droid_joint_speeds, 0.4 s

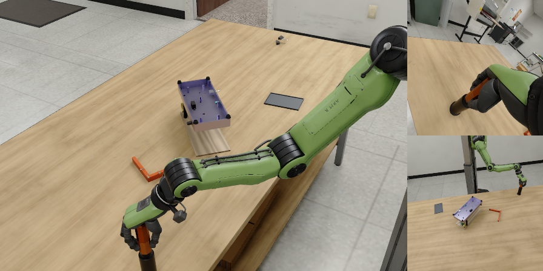R joints 30 20 75 -74 30, 627 -370 141, 0 0 -100, 82 -58 0, 21, tips 15 28 124, 24 62 125, 6 65 125, -10 41 58. Torso joints 761. Base. Camera 866 285 937, -44 -68 -58, -83 56 -4

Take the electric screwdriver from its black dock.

[0.00, 0.00, 0.06, -0.06, 0.00, 0.94, 0.000, 0.000, 0.000, 0.000, 0.000, 0.000, 0.000, 0.000, 0.000, 0.000, 0.002, -0.003, 0.000, 0.000, 0.000, 0.000]
